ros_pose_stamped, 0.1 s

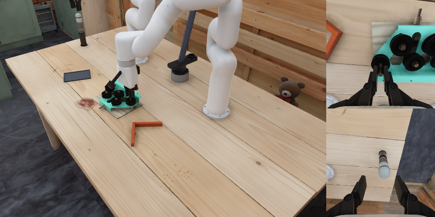R 237 -724 269, 0 0 -100, 9 -100 0, 62. L 363 56 94, -1 1 -100, 9 -100 -1, 13. Camera 890 962 810, -49 -61 -62, -78 62 0
right_pose: {position: {x: 0.2371, y: -0.7245, z: 0.2689}, orientation: {x: -0.999, y: -0.045, z: -0.001, w: 0.002}}
right_gripper: {position: 0.0625}
left_pose: {position: {x: 0.3626, y: 0.0565, z: 0.0935}, orientation: {x: -0.999, y: -0.045, z: 0.005, w: 0.004}}
left_gripper: {position: 0.0133}

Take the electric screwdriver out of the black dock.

left_pose: {position: {x: 0.3626, y: 0.0566, z: 0.0934}, orientation: {x: -0.999, y: -0.046, z: 0.004, w: 0.003}}
left_gripper: {position: 0.0000}
